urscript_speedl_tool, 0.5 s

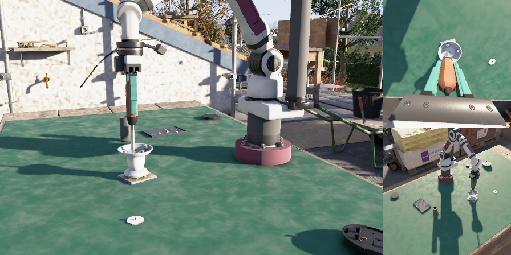R -156 205 1031, -1 100 -3, 32 -2 -95, 29. Camera 391, 0 24 97, 100 1 0

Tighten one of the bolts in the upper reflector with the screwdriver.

speedl(in_tool([0.002, 0.000, 0.002, 0.02, -0.01, 0.00]), a=5)
rq_move(255)
